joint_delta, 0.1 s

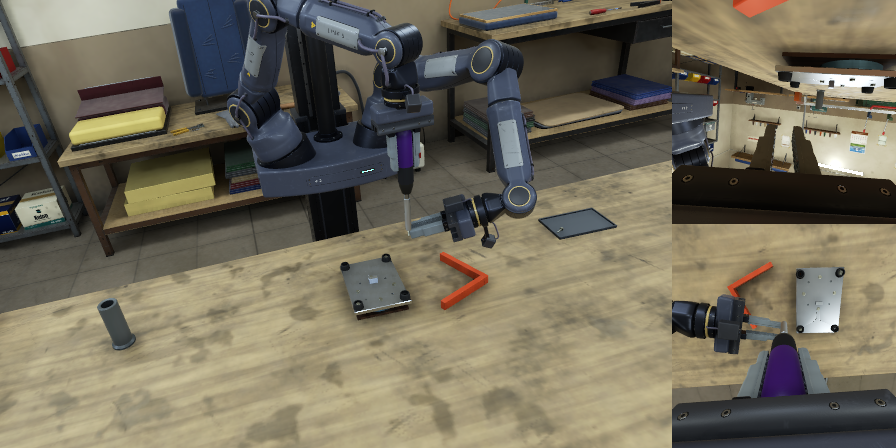R joints -37 51 -8 63 -12 76 35, 523 51 281, 0 0 -100, 0 -100 0, 32. L joints 17 71 6 68 39 82 43, 506 73 109, -30 -92 -25, 95 -31 -1, 18. Torso joints 534. Base. Camera 1398 -246 688, -85 14 -50, 23 97 -12

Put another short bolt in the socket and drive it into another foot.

R543546498421499518456468 L459499491519520392523500 B500500500
